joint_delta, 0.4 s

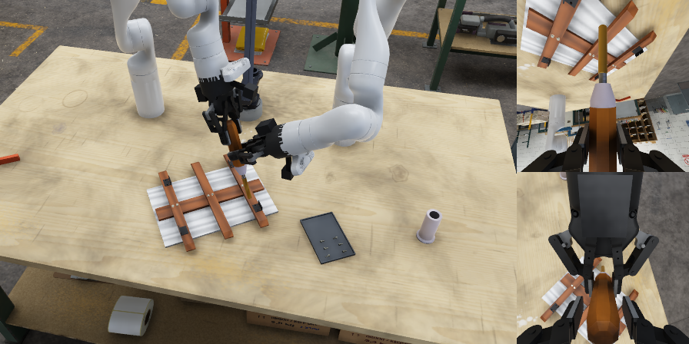R joints 34 21 -14 88 3 53 29, 436 64 292, 19 27 -94, 96 -23 13, 50. L joints -8 32 -8 106 -57 70 -36, 450 91 244, -14 -83 -54, 96 -24 13, 30. Camera 1254 307 1014, -69 -15 -71, -21 98 0

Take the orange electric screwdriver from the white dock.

R500501500500500500500460 L500500500500500501500490
